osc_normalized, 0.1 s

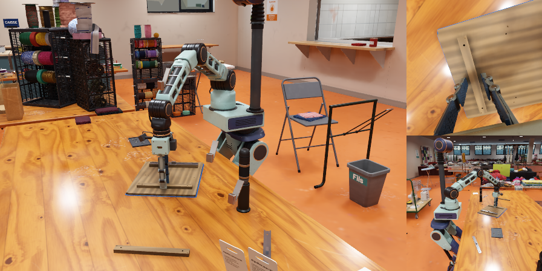R 503 428 36, 0 0 -100, -50 -87 0, 38. Base. Camera 873 1614 620, -39 -87 -31, -91 42 -2

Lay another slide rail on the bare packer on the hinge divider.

[-0.002, -0.002, 0.054, 0.000, 0.000, 0.000, 0.45, 0.000, 0.000, 0.000]
